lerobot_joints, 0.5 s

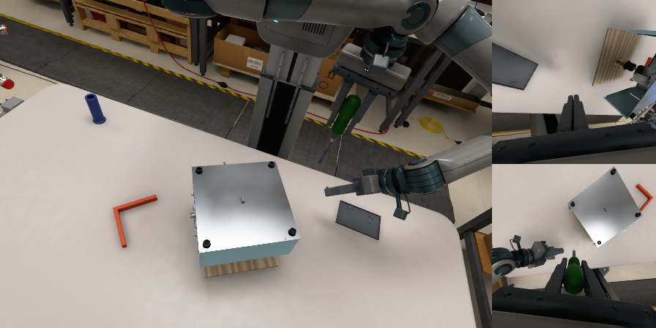R joints 97 -8 -86 103 -83 91 126, 400 182 400, 1 -1 -100, -26 -97 0, 35. L joints 44 71 -79 119 97 -49 72, 383 256 133, -11 -59 -80, 65 -65 39, 2. Torso joints 839. Base. Camera 932 75 805, -62 -11 -77, -32 94 13
{"right_j1.pos": 97.3, "right_j2.pos": -8.3, "right_j3.pos": -86.2, "right_j4.pos": 102.9, "right_j5.pos": -83.0, "right_j6.pos": 91.1, "right_j7.pos": 126.3, "right_grip.pos": 27, "left_j1.pos": 44.4, "left_j2.pos": 70.6, "left_j3.pos": -79.1, "left_j4.pos": 118.6, "left_j5.pos": 96.7, "left_j6.pos": -49.2, "left_j7.pos": 71.5, "left_grip.pos": 1, "t1.pos": 838.6, "forward.pos": 0.0, "left.pos": 0.0, "turn_left.pos": 0.0}

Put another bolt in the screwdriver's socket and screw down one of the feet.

{"right_j1.pos": 96.2, "right_j2.pos": -9.7, "right_j3.pos": -87.4, "right_j4.pos": 105.9, "right_j5.pos": -83.9, "right_j6.pos": 89.7, "right_j7.pos": 130.6, "right_grip.pos": 19, "left_j1.pos": 46.4, "left_j2.pos": 63.5, "left_j3.pos": -76.0, "left_j4.pos": 108.2, "left_j5.pos": 127.4, "left_j6.pos": -62.1, "left_j7.pos": 83.2, "left_grip.pos": 0, "t1.pos": 838.8, "forward.pos": -0.1, "left.pos": 0.2, "turn_left.pos": 0.0}
